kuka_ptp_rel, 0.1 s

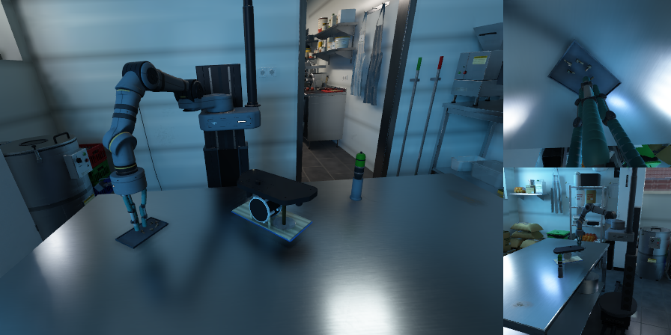R joints 51 -31 68 81 -9 34 -169, 569 -271 33, 2 -2 -100, 62 79 0, 17. Torso joints 820. Base. Camera 1293 115 512, -93 2 -37, 4 100 -5

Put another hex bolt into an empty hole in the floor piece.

PTP_REL {A1 -0.69, A2 0.82, A3 0.71, A4 -1.43, A5 -0.83, A6 1.78, A7 -0.49}
